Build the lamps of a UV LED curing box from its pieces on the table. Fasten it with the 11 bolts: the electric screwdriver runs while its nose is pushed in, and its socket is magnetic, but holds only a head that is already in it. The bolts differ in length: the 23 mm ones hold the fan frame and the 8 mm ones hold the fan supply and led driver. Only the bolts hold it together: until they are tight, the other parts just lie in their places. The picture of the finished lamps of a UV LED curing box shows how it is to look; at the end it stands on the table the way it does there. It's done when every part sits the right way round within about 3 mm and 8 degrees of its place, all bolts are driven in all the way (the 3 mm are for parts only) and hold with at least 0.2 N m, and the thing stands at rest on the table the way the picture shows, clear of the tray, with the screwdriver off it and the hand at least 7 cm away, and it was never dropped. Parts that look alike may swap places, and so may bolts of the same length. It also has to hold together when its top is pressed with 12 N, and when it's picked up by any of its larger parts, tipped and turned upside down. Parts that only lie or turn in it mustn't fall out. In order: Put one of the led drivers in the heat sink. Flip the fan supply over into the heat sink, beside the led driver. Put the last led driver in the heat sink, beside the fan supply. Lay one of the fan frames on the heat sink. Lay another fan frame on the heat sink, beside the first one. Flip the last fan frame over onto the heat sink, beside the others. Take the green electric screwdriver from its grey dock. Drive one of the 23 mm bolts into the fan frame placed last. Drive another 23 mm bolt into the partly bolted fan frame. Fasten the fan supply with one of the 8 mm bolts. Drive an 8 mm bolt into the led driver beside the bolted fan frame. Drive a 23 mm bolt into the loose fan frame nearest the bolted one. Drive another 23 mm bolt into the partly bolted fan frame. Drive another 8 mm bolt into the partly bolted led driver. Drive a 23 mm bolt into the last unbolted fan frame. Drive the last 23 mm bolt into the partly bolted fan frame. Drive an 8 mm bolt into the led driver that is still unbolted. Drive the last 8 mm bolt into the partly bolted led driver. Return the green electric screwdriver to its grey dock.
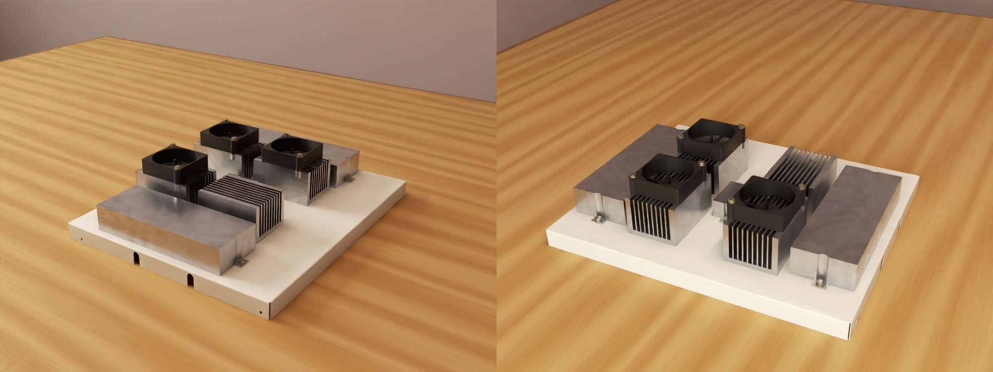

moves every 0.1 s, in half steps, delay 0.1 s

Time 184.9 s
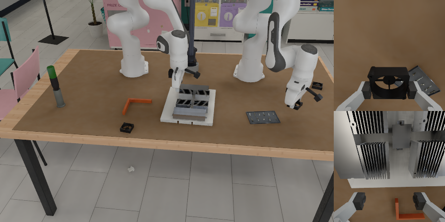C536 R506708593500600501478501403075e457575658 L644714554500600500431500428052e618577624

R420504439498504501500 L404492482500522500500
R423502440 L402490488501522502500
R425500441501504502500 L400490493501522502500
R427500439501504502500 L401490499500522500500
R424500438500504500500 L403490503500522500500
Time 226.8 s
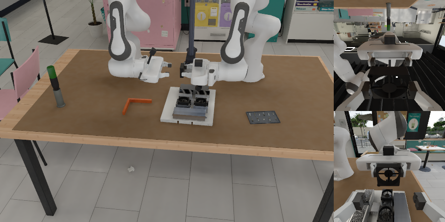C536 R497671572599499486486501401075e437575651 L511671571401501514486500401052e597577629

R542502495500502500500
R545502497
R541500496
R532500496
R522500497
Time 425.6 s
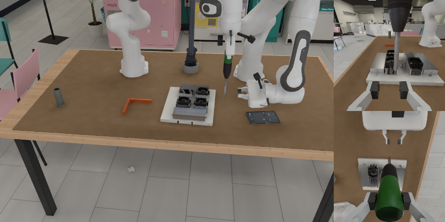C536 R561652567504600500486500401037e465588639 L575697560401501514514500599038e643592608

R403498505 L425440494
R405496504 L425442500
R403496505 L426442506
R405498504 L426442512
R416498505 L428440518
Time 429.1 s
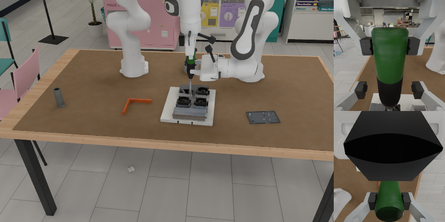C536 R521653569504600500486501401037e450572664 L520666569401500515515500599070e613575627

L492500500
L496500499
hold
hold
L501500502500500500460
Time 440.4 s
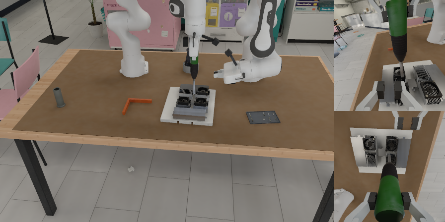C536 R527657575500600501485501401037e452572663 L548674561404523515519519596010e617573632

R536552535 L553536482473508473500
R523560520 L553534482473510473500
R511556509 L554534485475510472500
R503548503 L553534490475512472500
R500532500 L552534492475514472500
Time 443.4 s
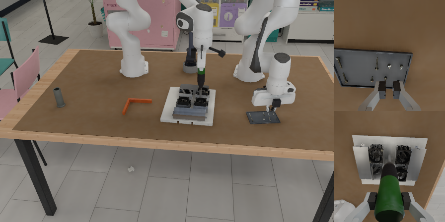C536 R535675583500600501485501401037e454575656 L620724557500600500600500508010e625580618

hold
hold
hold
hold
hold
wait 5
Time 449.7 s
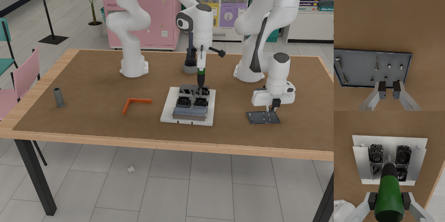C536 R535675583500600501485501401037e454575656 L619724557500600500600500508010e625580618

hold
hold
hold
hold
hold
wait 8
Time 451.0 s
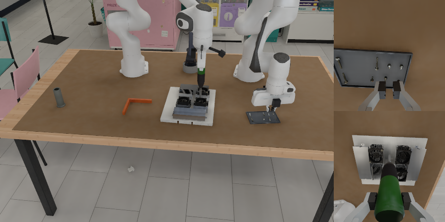C536 R535675583500600501485501401037e454575656 L619724557500600500600500508010e625580618

hold
hold
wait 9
R498498501 L500504500
R496498501 L500510500500498500500
R494500500 L500520500500494500500
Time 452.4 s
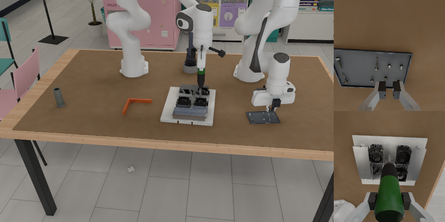C536 R535675583500600501485501401037e454575656 L619725557500600500600500508010e625580618

R490500501 L500526500500494500500
R488502502 L501528502500494500500
R490500501 L501524502
R494500500 L503518501500498500500
R496500501 L500512500
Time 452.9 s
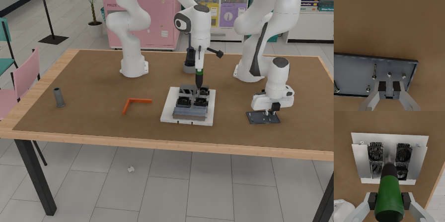C536 R533676583500600501485501401037e453574658 L620731557500600500599500513010e625584612

R498500501 L499506498
L499504498
hold
hold
hold
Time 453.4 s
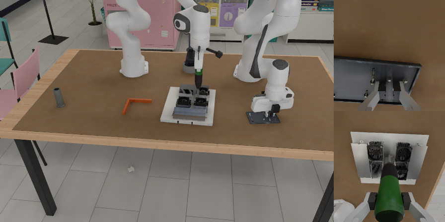C536 R532676583500600501485501401037e453574658 L620733557500600500599500513010e625585611

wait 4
R500500500
R500504500
R500506500
R500506500
R500504500
R500506500
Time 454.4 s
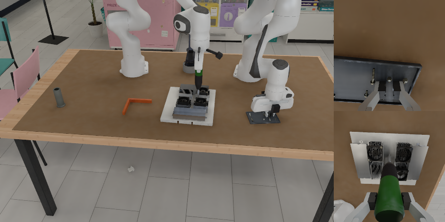C536 R532678583500600501485501401037e453575657 L620733557500600500599500513010e625585611

R500506500
hold
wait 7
L500500500500500500497
hold
hold
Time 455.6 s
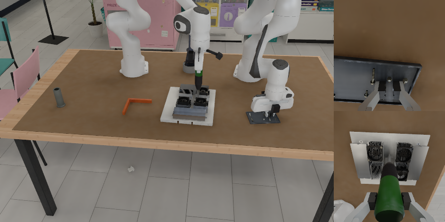C536 R532678583500600501485501401037e454575657 L620733557500600500599500513008e625585611

L500500500500500500497
hold
hold
hold
hold
L500500500500500500507
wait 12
L500498500
L500494500
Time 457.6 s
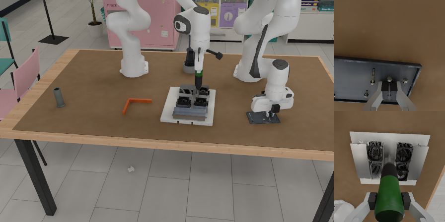C536 R532678583500600501485501401037e454575657 L620733557500600500599500513002e625585611

L500482500
R501508502 L500468500
L498456501501496504500
R501510502 L492454502503492510500
L487460500505486517500
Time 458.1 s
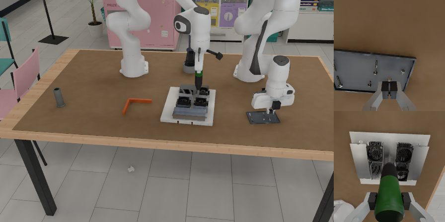C536 R532678583500600501485501401037e454575656 L619726557499600500599501514002e625581616

R498510501 L483472499507482523500
L480484502508478527500
L478490503509476529500
R500508500 L475492501509476529500
L475492501511478528500
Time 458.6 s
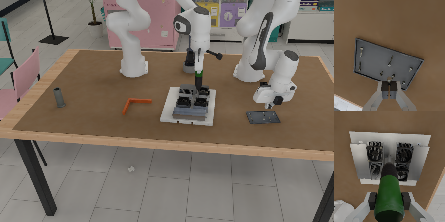C536 R532679583500600501485501401037e454575656 L615720557479598503593519531002e630578623

L476492505513478527500
R498508501 L477492507515478529500
L479492507515478529500
R498510501 L479492507515478529500e532508501
L479492507517480528500
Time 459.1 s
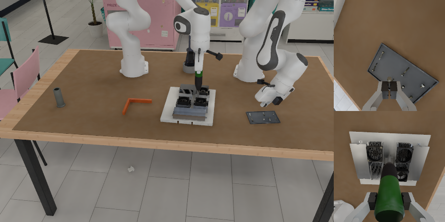C536 R532679583500600501485501401037e454575656 L609718559454589507577536552002e635579624

L478492509519482528500
L478490509521482527500
L480492508522482529500
L479492507522482529500
L479492507521482527500
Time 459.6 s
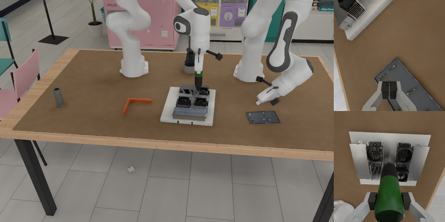C536 R532679583500600501485501401037e454575656 L603715561433573511557542571002e642582623

R500510500 L478490509523484526500
L480490508525486528500
L479492507525488528500
L478492505525490526500
L478490505525490526500
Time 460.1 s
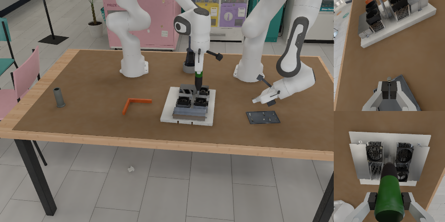C536 R532679583500600501486501401037e454575656 L597713563415552513535536586002e650587620

L480490504525490528500
L478490505525490528500e542536487
R499508503 L478490505527492527500
L479490507527494527500
L479490507527496527500
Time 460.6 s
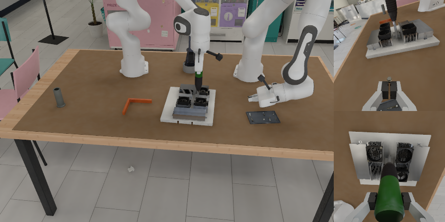C536 R532679583500600501486501401037e454575656 L591710564405527514520521596002e659595617

L478492505527496525500
L475492506524496522500
L470494505517498516500
L466494504512498511500
L470498503
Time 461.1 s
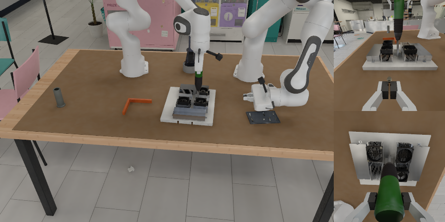C536 R532679583500600501486501401037e454575656 L585708565401504514515502599002e665603613

L478500503
L488502502500500500500
L494500502
L498500501
hold
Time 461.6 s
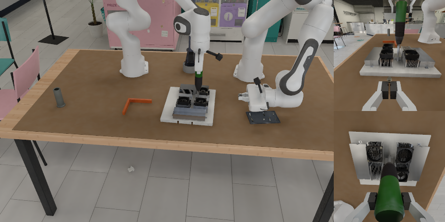C536 R532679583500600501486501401037e454575656 L580708566401501514514500599002e665605611

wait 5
R498506501
R498504501
R498500501
R498494501
R500490500
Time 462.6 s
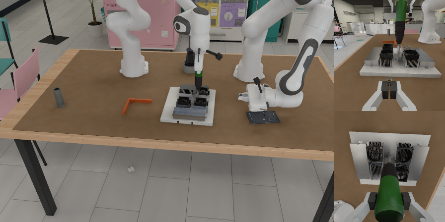C536 R532679583500600501486501401037e454575656 L580708566401501514514500599002e665605611

R500484500
R502468499500502500500
R504456499500506500500
R505448496500514500500
R507440496500522500500
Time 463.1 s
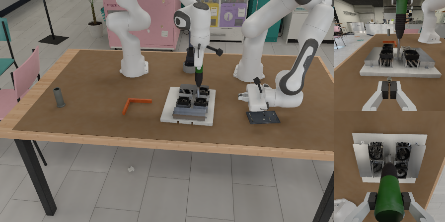C536 R532672583500600501482501402037e453574660 L580708566401501514514500599002e665605611

R517436493500530500500
R528444489501534502500
R543458484501536502500
R556470478500538500500
R566478477499538498500
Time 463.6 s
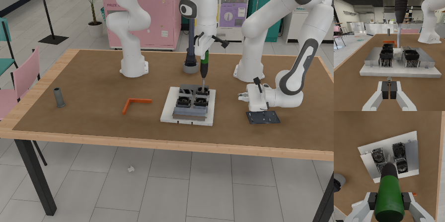C536 R540659580500600501454501411037e454574660 L580708566401501514514500599002e665605611

R571480474499538498500
R574482475500536500500
R574484475500536500500
R573484473499538498500
R571484474499538498500
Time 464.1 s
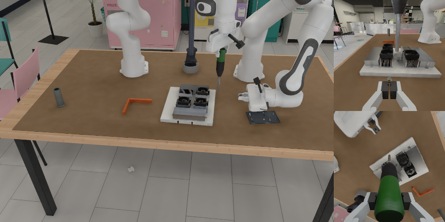C536 R558654573500600501426500433037e462582646 L580708566401501514514500599002e665605611

R569482474499538498500
R570478476499536498500
R566480477500534500500
R557484480498528501500
R541488485497520499500
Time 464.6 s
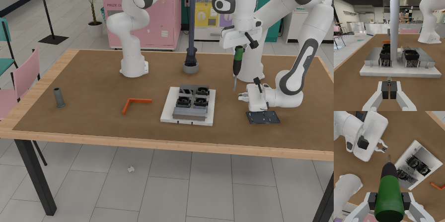C536 R576650567500600501408500461037e476596636 L580708566401501514514500599002e665605611

R527490492499512498500
R511496496500506500500
R504498499
hold
hold
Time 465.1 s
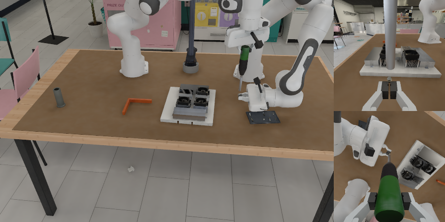C536 R581649565500600501405500469037e483603635 L580708566401501514514500599002e665605611

hold
hold
hold
R500498500
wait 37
R500500500
R500502500
R499508498
R499512498
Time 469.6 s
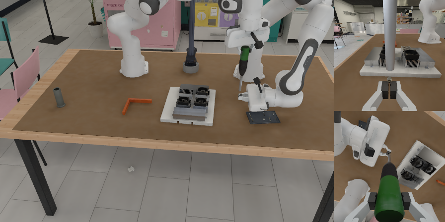C536 R581649565500600501405500469037e483603635 L580708566401501514514500599002e665605611

R500516500
R501514502
R500508500
hold
hold
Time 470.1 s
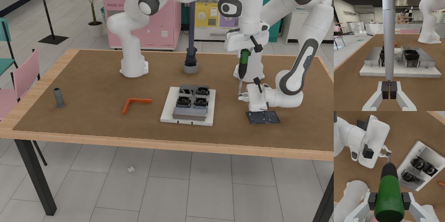C536 R581653565500600501405500469037e482603634 L580708566401501514514500599002e665605611

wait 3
R500498500
hold
R500500500
R500502500
R500504500
R500504500
R500506500 L500498500
hold
